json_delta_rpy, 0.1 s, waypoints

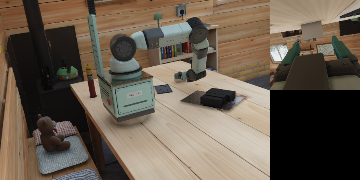R 488 267 65, 12 95 -31, -99 13 1, 94. Camera -417 -1296 622, 32 89 -33, 92 -37 -11

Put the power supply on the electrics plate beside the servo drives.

{"arm": {"position": {"x": 2.7, "y": 11.7, "z": -3.2}, "rotation": {"roll": 0.3, "pitch": -0.3, "yaw": -0.3}}}
